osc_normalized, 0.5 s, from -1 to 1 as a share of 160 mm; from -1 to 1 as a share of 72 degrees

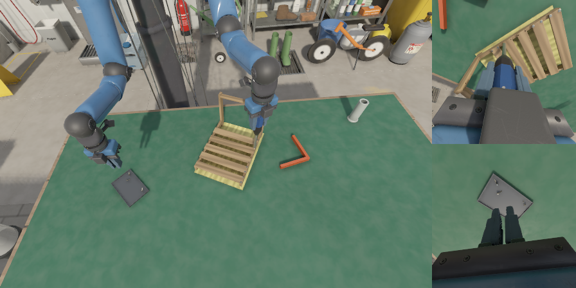R 442 -434 147, 0 1 -100, 51 86 1, 11. L 634 68 221, -2 1 -100, -13 -99 -1, 34. Base. Camera 994 -290 802, -52 26 -81, 53 85 -6

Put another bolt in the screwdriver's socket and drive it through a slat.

[-0.007, 0.007, -0.142, 0.001, 0.000, 0.268, 0.77, 0.000, 0.000, 0.000, 0.000, 0.000, 0.000, 0.51, 0.000, 0.000, 0.000]
